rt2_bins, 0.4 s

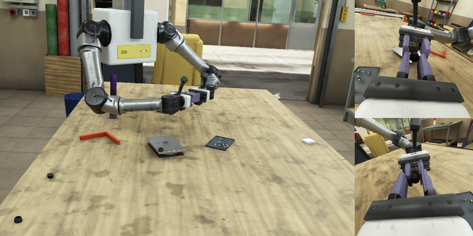R 483 49 190, -34 94 0, 94 34 0, 34. L 476 72 179, 34 -94 0, -94 -34 0, 21. Base. Camera 1745 -1113 633, -72 62 -31, 64 77 6

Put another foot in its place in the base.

0 128 128 128 128 128 128 255 128 128 128 128 128 128 255 128 128 128
